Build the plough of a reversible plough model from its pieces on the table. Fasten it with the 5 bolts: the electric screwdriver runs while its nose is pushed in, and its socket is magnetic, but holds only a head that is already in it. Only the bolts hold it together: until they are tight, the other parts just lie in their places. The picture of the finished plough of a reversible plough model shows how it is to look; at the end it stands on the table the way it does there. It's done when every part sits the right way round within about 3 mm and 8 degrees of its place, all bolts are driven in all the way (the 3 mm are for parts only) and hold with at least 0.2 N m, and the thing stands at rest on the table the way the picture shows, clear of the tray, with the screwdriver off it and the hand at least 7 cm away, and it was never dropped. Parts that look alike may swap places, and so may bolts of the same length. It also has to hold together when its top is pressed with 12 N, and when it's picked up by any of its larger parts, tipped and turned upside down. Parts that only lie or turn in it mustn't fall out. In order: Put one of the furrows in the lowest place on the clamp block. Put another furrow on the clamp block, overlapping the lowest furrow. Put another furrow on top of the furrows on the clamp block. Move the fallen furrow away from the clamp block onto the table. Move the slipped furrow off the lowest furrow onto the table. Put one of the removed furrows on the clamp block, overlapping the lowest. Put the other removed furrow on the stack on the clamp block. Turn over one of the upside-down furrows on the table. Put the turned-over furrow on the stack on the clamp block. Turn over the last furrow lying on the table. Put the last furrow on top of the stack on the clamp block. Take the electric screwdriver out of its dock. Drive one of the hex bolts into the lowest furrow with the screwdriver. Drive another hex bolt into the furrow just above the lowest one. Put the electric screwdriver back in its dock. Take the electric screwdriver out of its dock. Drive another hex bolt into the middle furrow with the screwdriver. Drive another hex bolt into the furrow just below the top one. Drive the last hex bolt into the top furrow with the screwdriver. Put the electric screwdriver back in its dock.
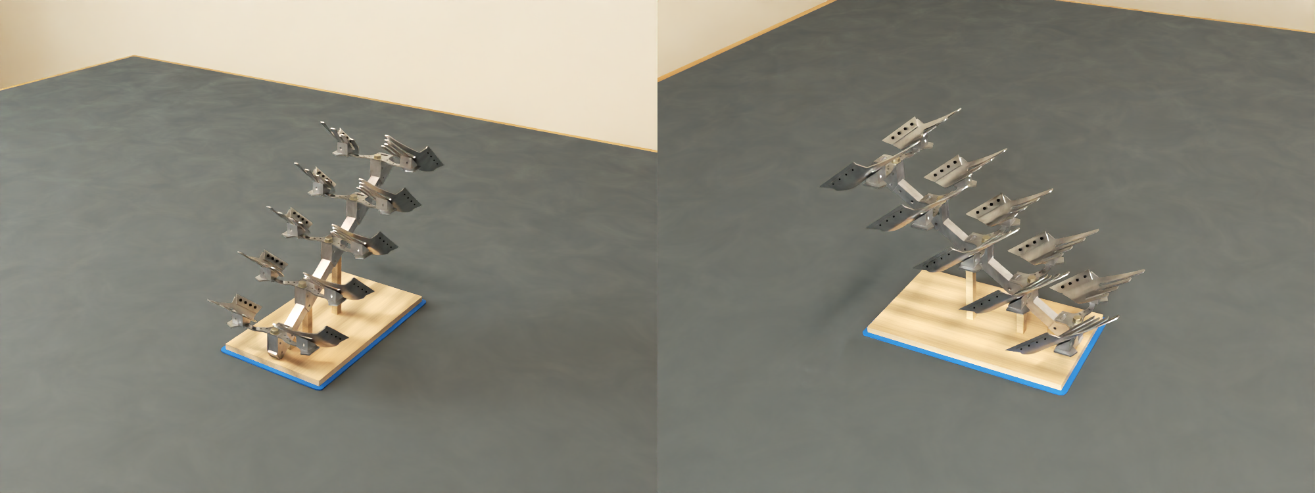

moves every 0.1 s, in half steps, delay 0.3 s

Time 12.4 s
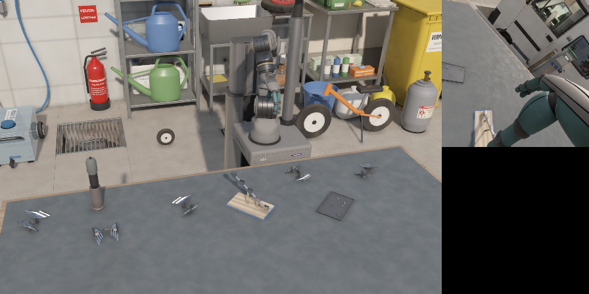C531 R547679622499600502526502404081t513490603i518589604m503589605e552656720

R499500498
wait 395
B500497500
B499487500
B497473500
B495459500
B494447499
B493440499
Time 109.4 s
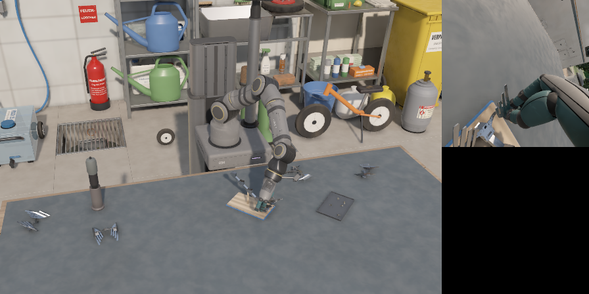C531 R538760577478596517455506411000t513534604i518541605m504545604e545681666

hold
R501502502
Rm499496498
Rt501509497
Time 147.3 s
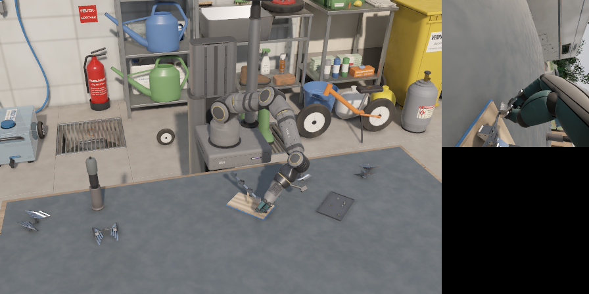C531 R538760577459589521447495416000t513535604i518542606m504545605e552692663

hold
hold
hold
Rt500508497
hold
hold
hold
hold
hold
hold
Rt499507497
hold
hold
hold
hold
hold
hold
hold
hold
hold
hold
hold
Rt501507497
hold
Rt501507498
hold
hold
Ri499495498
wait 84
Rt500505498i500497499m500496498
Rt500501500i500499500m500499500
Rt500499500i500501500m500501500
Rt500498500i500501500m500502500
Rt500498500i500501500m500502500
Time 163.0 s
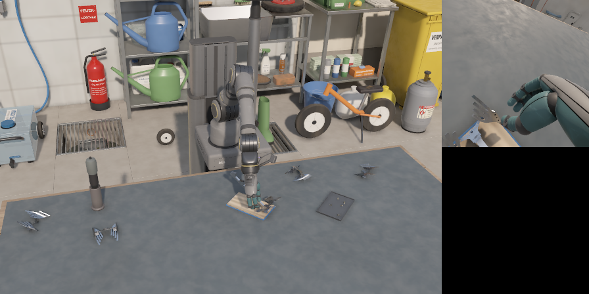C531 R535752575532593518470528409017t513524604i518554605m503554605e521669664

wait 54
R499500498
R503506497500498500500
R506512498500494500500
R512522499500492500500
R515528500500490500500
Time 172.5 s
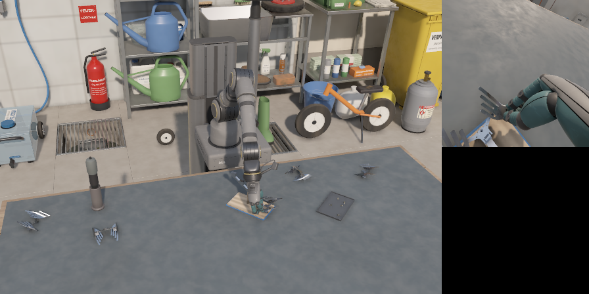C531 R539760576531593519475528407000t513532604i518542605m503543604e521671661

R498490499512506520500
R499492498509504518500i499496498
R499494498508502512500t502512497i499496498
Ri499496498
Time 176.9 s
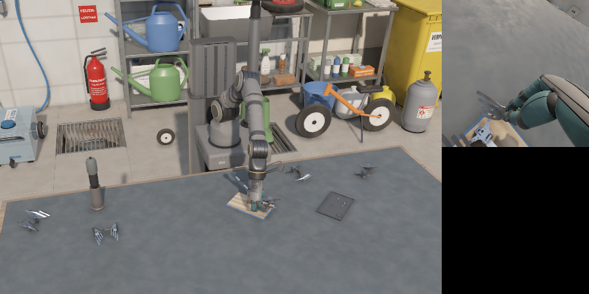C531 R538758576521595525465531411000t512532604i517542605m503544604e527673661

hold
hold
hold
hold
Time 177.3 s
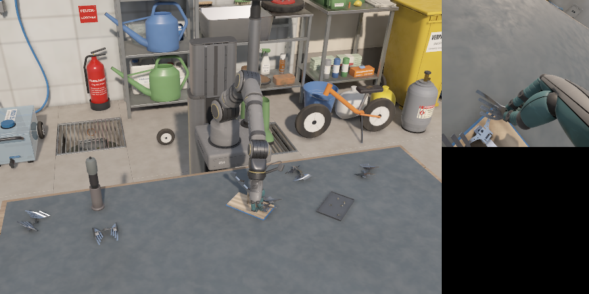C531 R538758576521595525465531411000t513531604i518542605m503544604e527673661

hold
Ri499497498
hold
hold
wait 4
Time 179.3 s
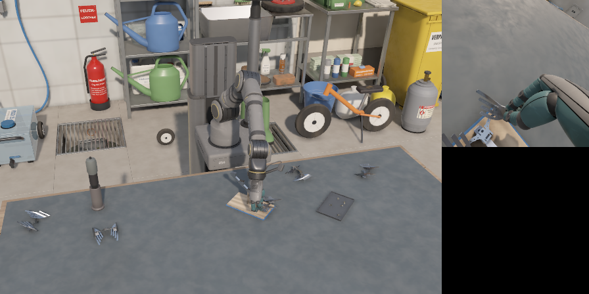C531 R538758576521595525465531411000t512532604i517542605m503544604e527673661

R498498501502502499500
R498498501503504497500
R496500499508512492500
R492504500513520486500
R490506501514524484500
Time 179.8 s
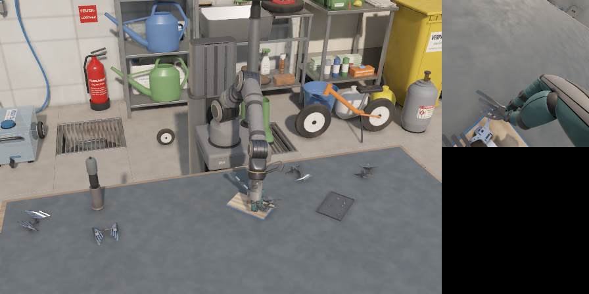C531 R538758576521595525465531412000t512531604i517542605m503544604e527673661

R492506500513522486500
R494502502509514489500
hold
R498500501
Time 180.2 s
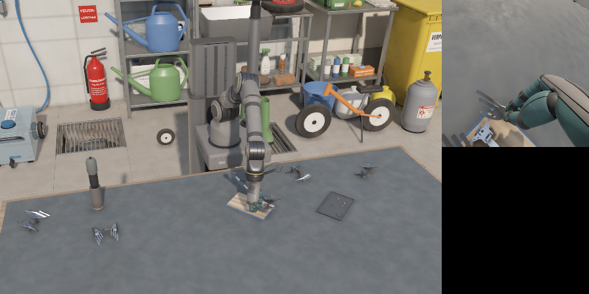C531 R537758576530591528459539418000t512531604i517542605m503544604e526674660

hold
hold
hold
hold
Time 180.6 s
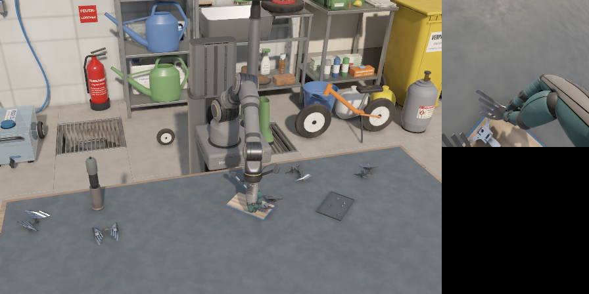C531 R537758576535589529457543421000t512531604i517542605m503544604e525675658

hold
Rt503513495
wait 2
Rt502512496
Ri500496498
hold
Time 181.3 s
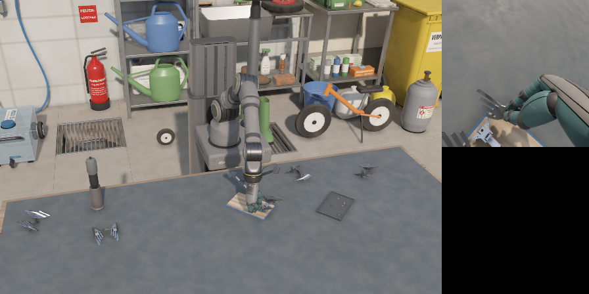C531 R537758576535589529457543421000t513532604i517542605m503544604e525675658

hold
Ri500497498
hold
hold
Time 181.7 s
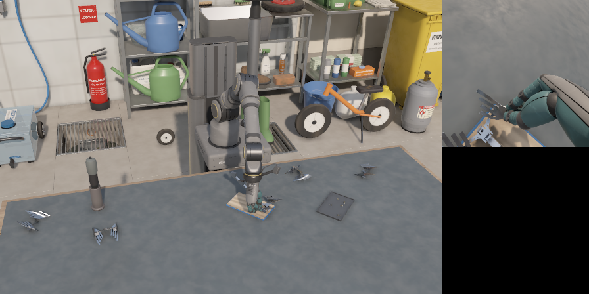C531 R537758576535589529457543421000t512532604i518542605m503544604e525675658

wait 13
Rm501497499
hold
hold
hold
Rt503513495
hold
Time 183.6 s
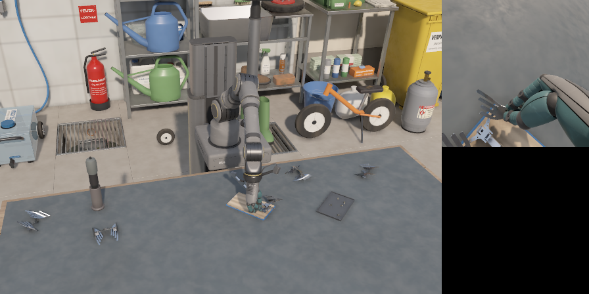C531 R537758576535589529457543421000t512532604i518542605m504544604e525675658

hold
hold
Rt502512496
Rm500496498
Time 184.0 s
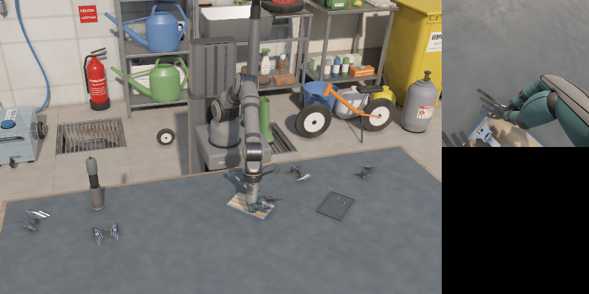C531 R537758576535589529457543421000t513532604i518542605m504544604e525675658

hold
hold
hold
hold
hold
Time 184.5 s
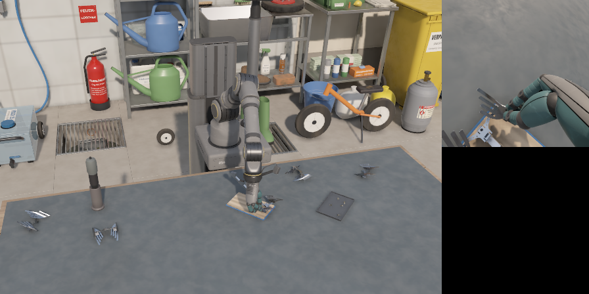C531 R537758576535589529457543421000t513532604i518542605m504543604e525675658

hold
hold
hold
hold
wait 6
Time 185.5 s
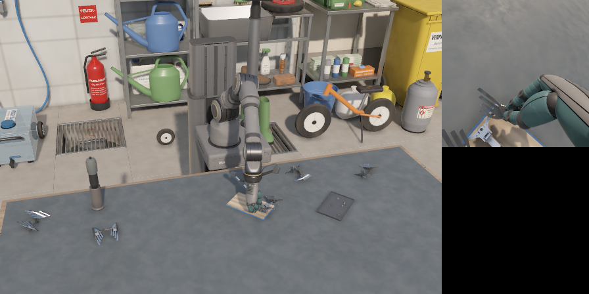C531 R537758576535589529457543421000t513532604i518543606m504543604e525675658

Ri499496498
hold
Rm500497499
Ri500496498
hold
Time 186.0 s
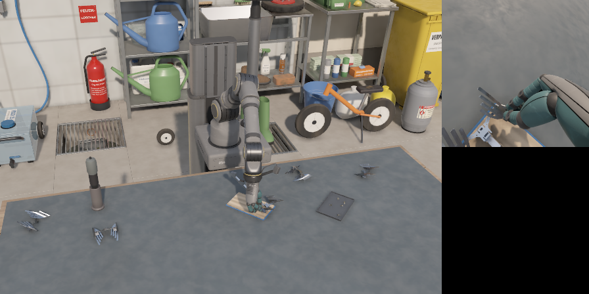C531 R537758576535589529457543421000t513532604i518543606m504543604e525675658

hold
hold
R498500501498498499500
R498504501496494499500
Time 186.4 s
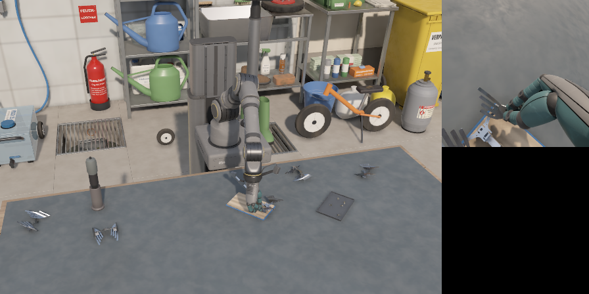C531 R537758576534589529457543421000t513532604i518542605m504543605e525675658

R498504501495494497500
R500504500
R500502500
R501502502
R501502502m500497498
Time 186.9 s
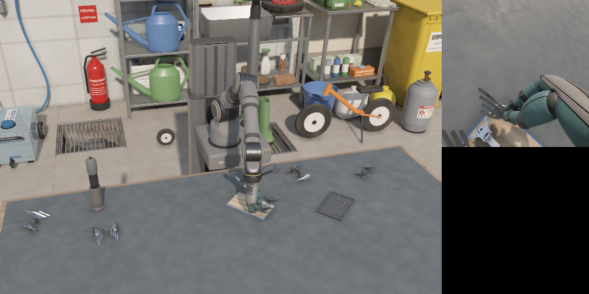C531 R537759577534589529459542419000t513532604i518542605m504543605e525674659

R501502504
hold
R503500503
hold
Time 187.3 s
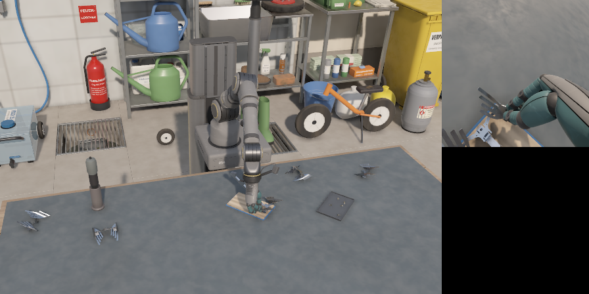C531 R537760577535589528459541419000t513532604i518542605m504543604e524674659

hold
R500498500
hold
R499500498
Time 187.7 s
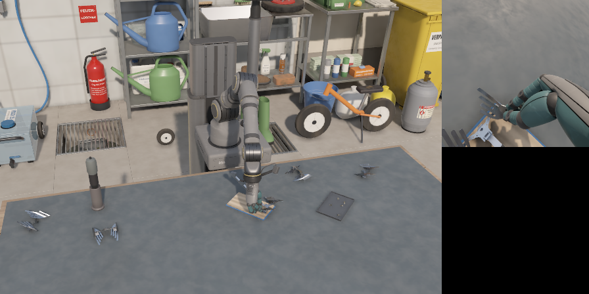C531 R537760577535589528460541418000t513532604i518542606m503543604e524674659

R499500498
hold
R499500498
hold
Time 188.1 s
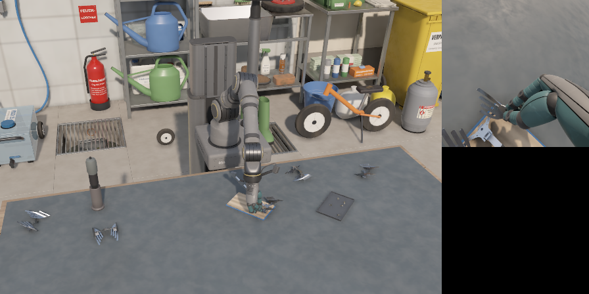C531 R537760577535589528460541418000t513532604i518542606m503543604e524674659

hold
hold
hold
hold
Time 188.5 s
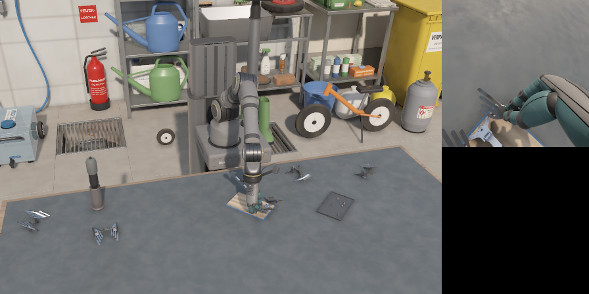C531 R537760577535589528460541418000t513532604i518542606m503543604e524674659

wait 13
Rm500498499
hold
hold
Rt502513495
hold
hold
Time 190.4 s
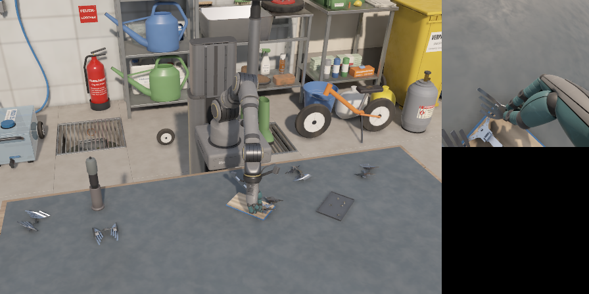C531 R537760577535589528460541418000t513532604i518543606m503544604e525674659

hold
Rt502512496
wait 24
Rt501512496
hold
Rt501512495
hold
hold
hold
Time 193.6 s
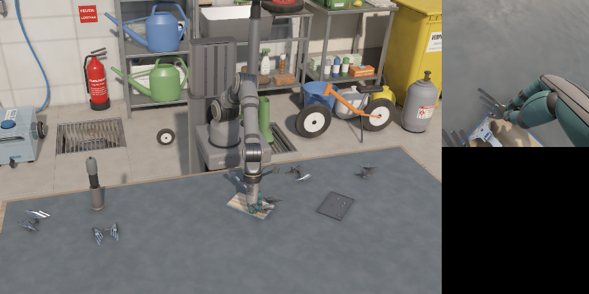C531 R537760577535589528460541418000t513532604i518543606m503544604e525674659

hold
hold
Rt502512496
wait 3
R498498499500498500500
R496498501498498499500
R496498501497496497500
R496498501495496497500
R498498501495496497500
R500500500495496497500
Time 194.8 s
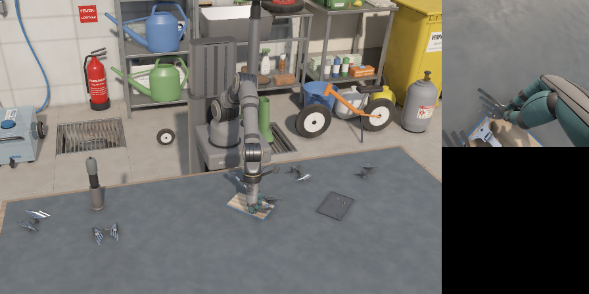C531 R537760577535589528460541418000t513532604i518543606m503544604e524674659

R499500502495498497500
R498500501495498497500
hold
hold
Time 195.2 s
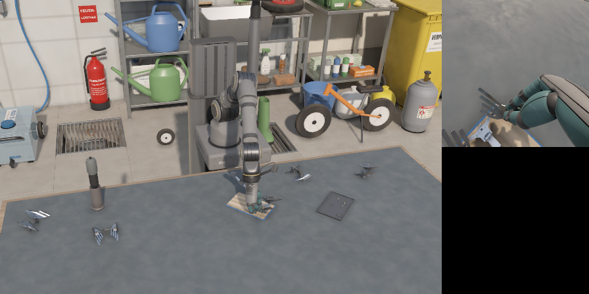C531 R537760577536590526463540416000t513532604i518543606m503544604e523673659

hold
R500498500i499495498
hold
hold
Ri500496498
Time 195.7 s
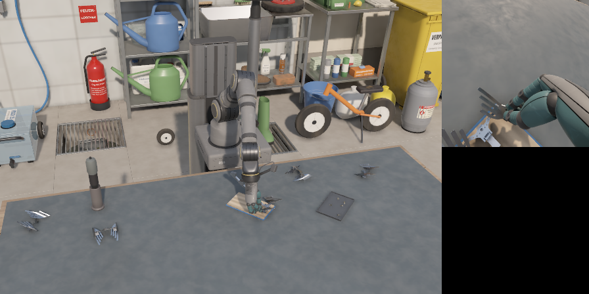C531 R537760577536590525464538415000t513532604i518543606m503544604e523673660

Ri500496498
Ri500496498
hold
hold
